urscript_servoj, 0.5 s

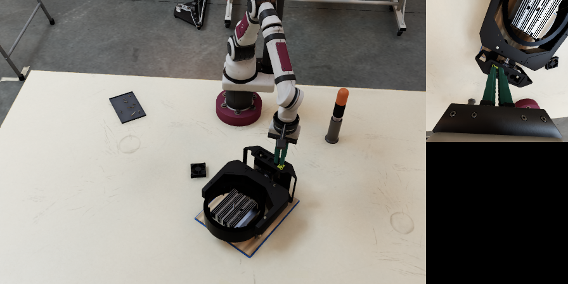R joints -19 26 95 -20 70 -166, 391 135 184, -1 -1 -100, -24 -97 1, 5. Camera 1338 30 1267, -68 -6 -73, -9 100 0
servoj([-0.3370, 0.4575, 1.6541, -0.3445, 1.2190, -2.8892])
rq_move(240)

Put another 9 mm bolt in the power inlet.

servoj([-0.3505, 0.4819, 1.6660, -0.3186, 1.1616, -2.9126])
rq_move(255)
